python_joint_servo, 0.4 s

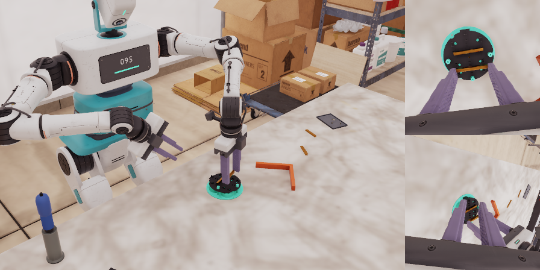R joints 86 49 -87 106 -64 55 -132, 449 -37 160, -1 71 -71, 0 71 71, 24. L joints 99 11 -113 62 106 -81 62, 561 106 68, -3 9 -100, -26 96 9, 60. Torso joints 289. Base. Camera 1354 -753 911, -63 58 -51, 67 74 1
right.servo_j([1.499, 0.849, -1.511, 1.845, -1.122, 0.953, -2.302])
right.gripper.move(0.024)
left.servo_j([1.727, 0.198, -1.972, 1.086, 1.849, -1.411, 1.091])
left.gripper.move(0.060)
torso.move(0.289)
base.move(0.000, 0.000, 0.000)

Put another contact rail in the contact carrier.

right.servo_j([1.497, 0.849, -1.512, 1.846, -1.123, 0.952, -2.301])
left.servo_j([1.719, 0.202, -1.974, 1.095, 1.840, -1.397, 1.098])
left.gripper.move(0.054)
